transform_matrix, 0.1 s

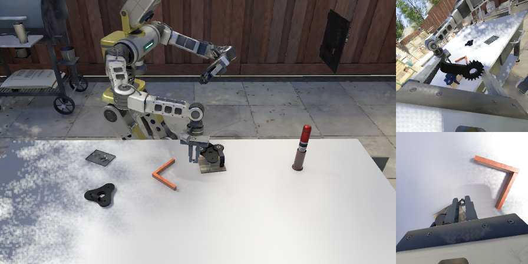R 518 -459 853, 2 -20 -98, -99 -15 1, 15. L 452 -84 1043, -27 -92 -28, -65 39 -66, 98. Base. Camera 846 -1384 1685, -26 77 -58, 95 32 1
right matrix: 0.143 -0.989 0.024 0.518 -0.969 -0.145 -0.202 -0.459 0.203 0.006 -0.979 0.853; gripper: 0.015
left matrix: -0.712 -0.646 -0.275 0.452 0.002 0.389 -0.921 -0.084 0.702 -0.656 -0.276 1.043; gripper: 0.098
base: 0.000 0.000 0.000

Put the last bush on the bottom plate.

right matrix: 0.478 -0.872 0.107 0.546 -0.853 -0.490 -0.179 -0.432 0.208 -0.005 -0.978 0.865; gripper: 0.000
left matrix: -0.712 -0.647 -0.275 0.452 0.004 0.388 -0.922 -0.084 0.703 -0.657 -0.274 1.043; gripper: 0.088
base: 0.000 0.000 -0.001
